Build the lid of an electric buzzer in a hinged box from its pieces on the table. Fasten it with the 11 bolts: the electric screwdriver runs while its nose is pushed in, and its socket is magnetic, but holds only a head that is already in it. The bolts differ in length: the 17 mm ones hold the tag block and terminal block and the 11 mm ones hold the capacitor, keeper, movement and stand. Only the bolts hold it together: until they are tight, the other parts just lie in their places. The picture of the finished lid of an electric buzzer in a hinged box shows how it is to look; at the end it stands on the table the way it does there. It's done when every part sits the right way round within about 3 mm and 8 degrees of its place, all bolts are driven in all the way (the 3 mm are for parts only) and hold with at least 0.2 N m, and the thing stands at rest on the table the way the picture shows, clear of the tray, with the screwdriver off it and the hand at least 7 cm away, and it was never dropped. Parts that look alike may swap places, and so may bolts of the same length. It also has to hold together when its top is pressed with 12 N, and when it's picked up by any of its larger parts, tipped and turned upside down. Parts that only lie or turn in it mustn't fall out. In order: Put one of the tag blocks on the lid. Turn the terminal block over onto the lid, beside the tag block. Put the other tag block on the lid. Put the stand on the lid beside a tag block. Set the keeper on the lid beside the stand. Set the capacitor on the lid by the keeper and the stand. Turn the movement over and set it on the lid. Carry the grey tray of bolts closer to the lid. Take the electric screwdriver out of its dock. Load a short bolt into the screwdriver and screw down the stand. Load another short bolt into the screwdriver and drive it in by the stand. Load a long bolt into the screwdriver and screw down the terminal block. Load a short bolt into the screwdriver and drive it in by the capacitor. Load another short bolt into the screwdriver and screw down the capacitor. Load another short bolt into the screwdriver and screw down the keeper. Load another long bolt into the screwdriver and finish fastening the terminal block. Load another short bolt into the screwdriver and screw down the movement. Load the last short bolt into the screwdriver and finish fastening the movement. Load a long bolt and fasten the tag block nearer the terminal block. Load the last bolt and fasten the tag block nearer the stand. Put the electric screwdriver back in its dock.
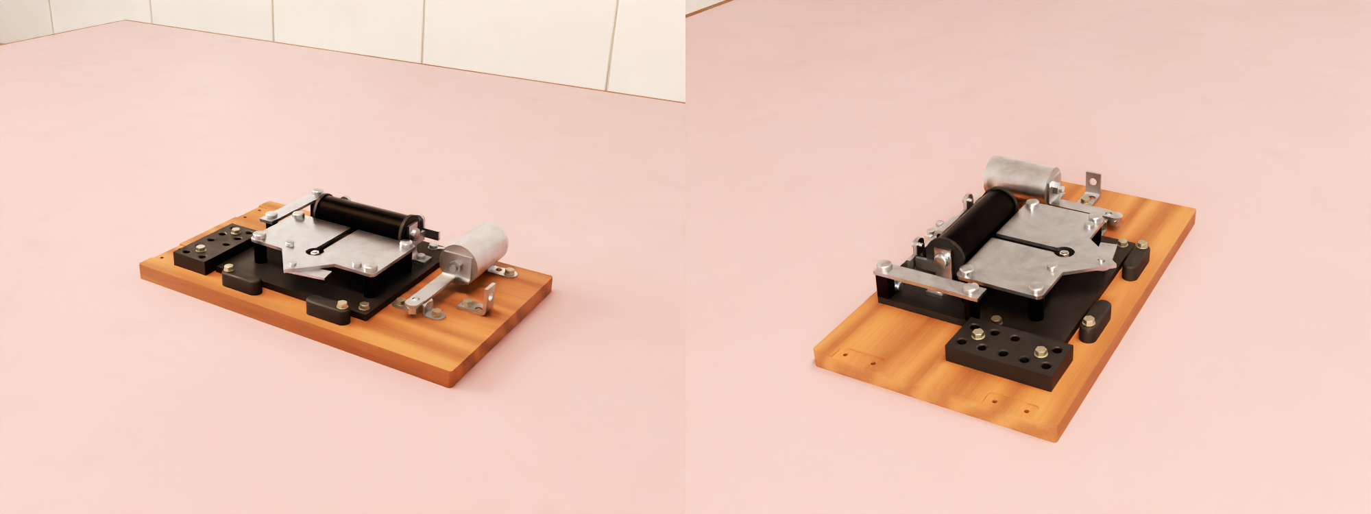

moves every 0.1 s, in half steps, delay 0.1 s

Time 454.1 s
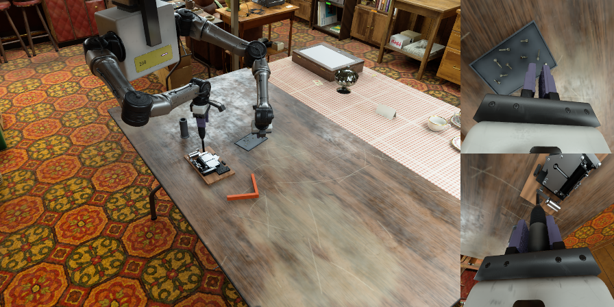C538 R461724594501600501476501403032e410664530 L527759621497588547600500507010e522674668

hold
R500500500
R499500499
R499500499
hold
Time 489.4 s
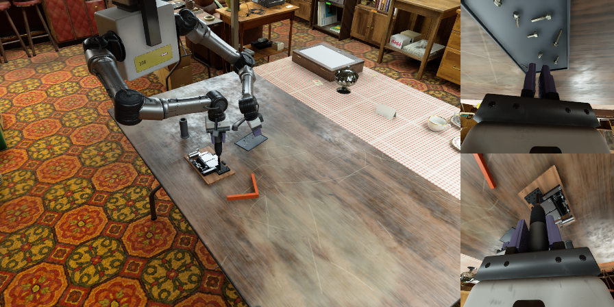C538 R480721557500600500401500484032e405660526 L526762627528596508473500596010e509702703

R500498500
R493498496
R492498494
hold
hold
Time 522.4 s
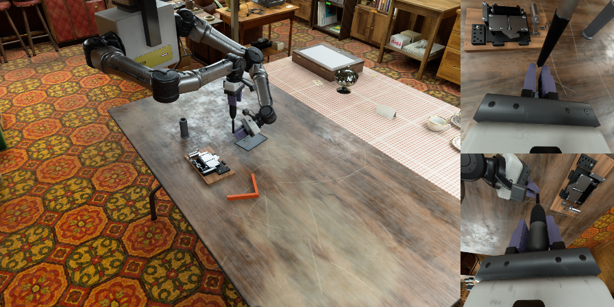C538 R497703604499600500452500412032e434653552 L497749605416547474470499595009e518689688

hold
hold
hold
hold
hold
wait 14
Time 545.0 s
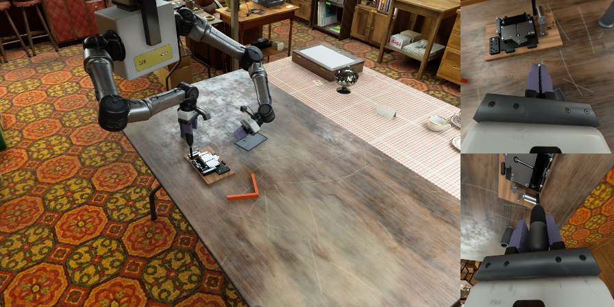C538 R449722579499600500456499410032e392663521 L497749603420546463471524593002e518689691

R500440500501500501500
R500418500
R503410500
R508408503500504500500
R522418509500514500500
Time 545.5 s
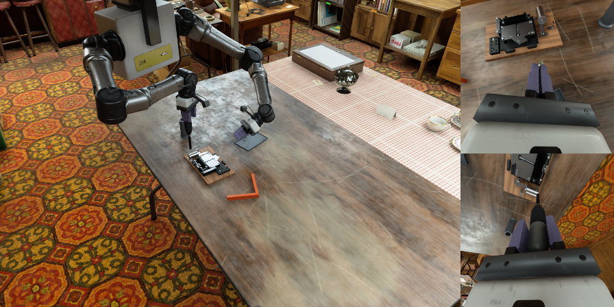C538 R449704579499600500455500411032e392654519 L497749603420546463471524593002e518689691

R554448526500534500500
R582474541500552500500
R593492550500560500500
R595496548500560500500
R595500548500562500500
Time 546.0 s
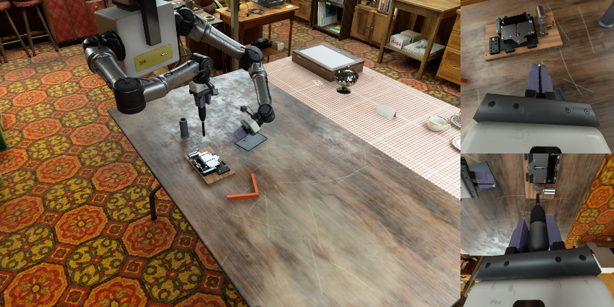C538 R466694587499600501425500434032e407649526 L497749603420546463471524593002e518689691

R595502548499562499500
R595502548499562499500
R589500545500558500500
R572504536500548500500e552498555
R553510524499534499500
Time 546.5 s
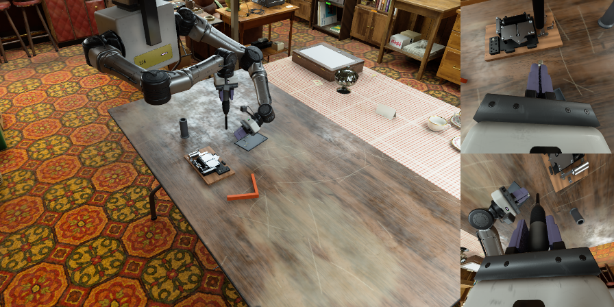C538 R490695600499600501402499482032e427650543 L497749603420546463471524593002e518689691

R528516512499518499500
R513514505
R501512499
R500504500501500499500
hold
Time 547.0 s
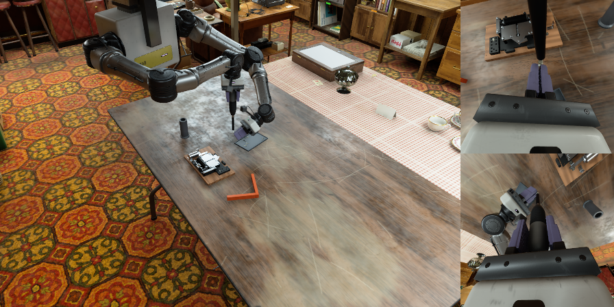C538 R495698602500600501400500493032e432651549 L497749603420546463471524593002e518690691

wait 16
R501500499
R502506496
R502508496
R500508497
R501506499
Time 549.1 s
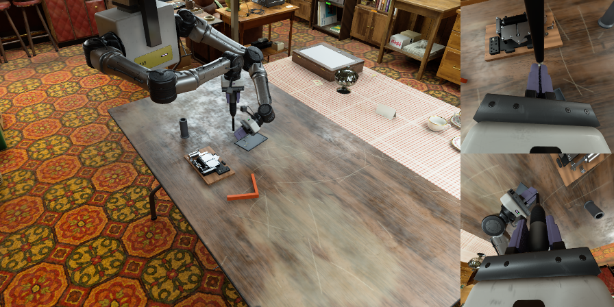C538 R496699601500600501400500493032e432652549 L497749603420546463471524593002e518690691

R500506500
R499504501
R497502503 L500498500
R498500504
R498500504
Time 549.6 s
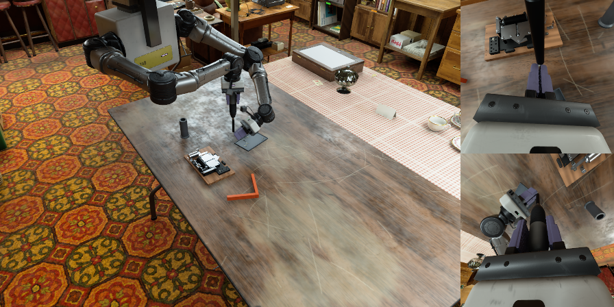C538 R496701602500600501400500493032e432653549 L497749603420546463471524593002e518690691

R498500504 L501498501507498504500
R500500503 L500500503522498509500
R500500500 L500500506529500511500
R501500499501500501500 L498498504528500512500
L500498506520500509500
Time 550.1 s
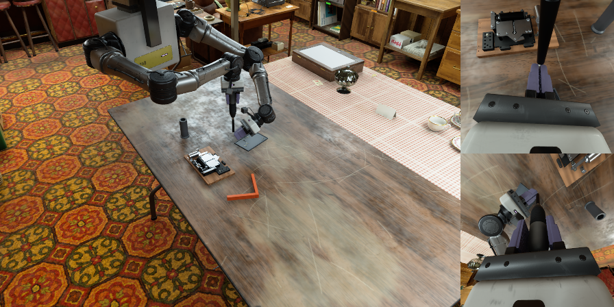C538 R495701602500600500400500493032e432653549 L497749604418547468470511595002e519689689

L500498503510500505500
hold
hold
hold
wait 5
R501500501500492500500
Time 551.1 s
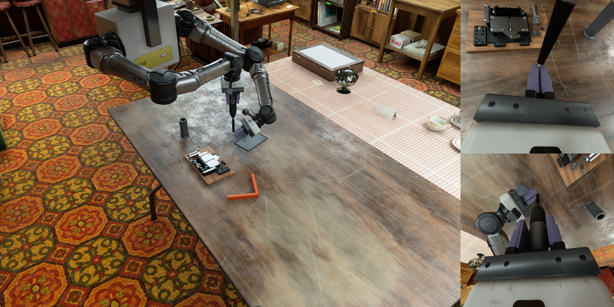C538 R496701602500600501400500493032e432653549 L497749604416547473470501595002e519689688

R504500502500476500500
R507500502501464501500
R507500502501460501500
R504500502501460499500
R503500503501460499500
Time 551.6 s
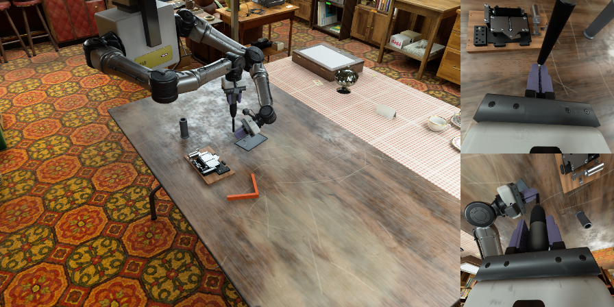C538 R497701602499600500405499468032e433653550 L497749604416547473470501595002e519689688

R504500502501462499500
R503500503500462500500
R503500503501460499500
R503502503501460499500
R504500502503460500500e503492503
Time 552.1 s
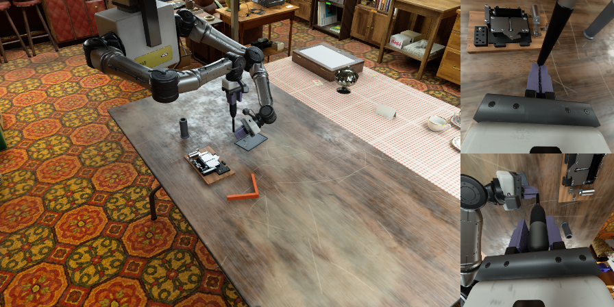C538 R497701603500600500423500437032e434653551 L497749604416546473470501595002e519689688

R503498503501460501500 L500500500
R503498503500460500500
R501500504500462500500
R503498503503462500500
R503498503501460499500
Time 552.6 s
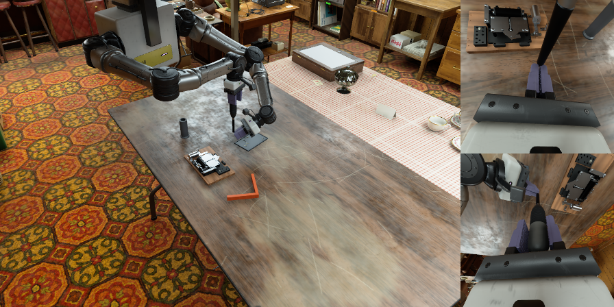C538 R497701604499600500450499414032e434651552 L497749604416546472470501595002e519688687

R501498504500460500500
R501498504500460500500
R503498503501462501500
R503498503503462500500
R500498503501474499500
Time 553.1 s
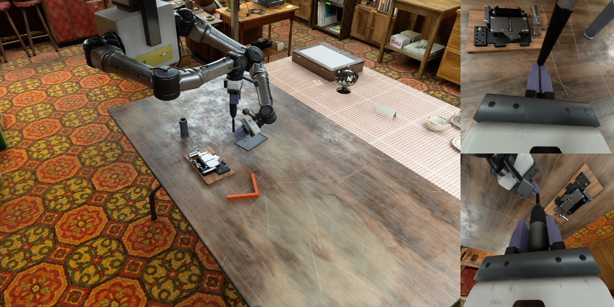C538 R498701605499600500484499401032e435651553 L497749604416546473470501595002e519688687

R499498501501494499500
R500498500500508500500
hold
hold
hold
